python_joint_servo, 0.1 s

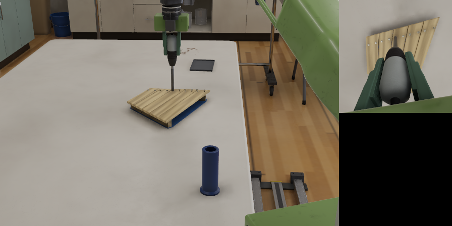R joints -5 55 66 0 59 -151, 1066 96 925, 0 0 -100, -40 -92 0, 32. Torso joints 619. Base. Camera -443 530 1381, 89 -25 -39, -28 -96 -2
arm.servo_j([-0.094, 0.956, 1.148, 0.005, 1.036, -2.639])
arm.gripper.move(0.032)
torso.move(0.619)
base.move(0.000, 0.000, 0.000)

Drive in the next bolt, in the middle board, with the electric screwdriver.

arm.servo_j([-0.094, 0.959, 1.148, 0.003, 1.034, -2.637])
arm.gripper.move(0.023)
